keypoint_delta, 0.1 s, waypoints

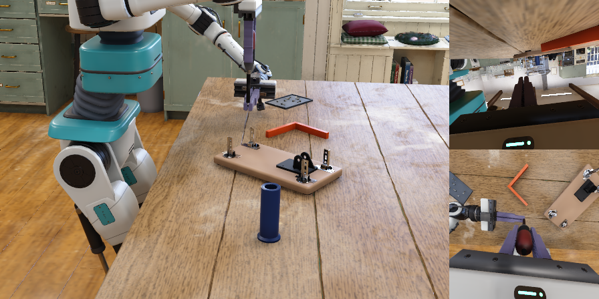R 74 382 1701, 0 100 -1, -19 -1 -98, 33. L 75 530 1710, -18 9 -98, 98 0 -18, 3. Base. Camera 619, 0 36 93, 100 -1 0

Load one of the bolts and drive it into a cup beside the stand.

R502506498493500471505501535 L499500500505499499496499501 B499500500
